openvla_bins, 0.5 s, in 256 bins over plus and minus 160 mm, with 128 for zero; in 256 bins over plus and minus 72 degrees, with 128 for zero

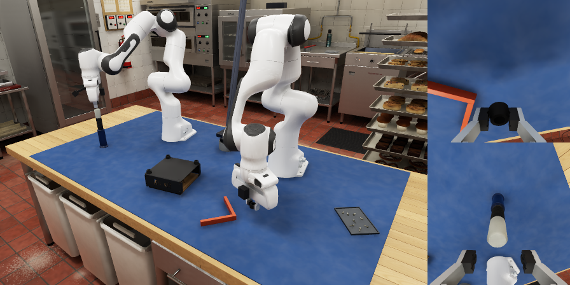R -635 -210 1665, 3 91 41, -26 -39 88, 54. L 136 214 1072, 3 92 40, 56 32 -77, 22. Camera 717, -3 -91 -40

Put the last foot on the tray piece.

128 128 128 128 128 128 174 58 102 170 129 165 144 57
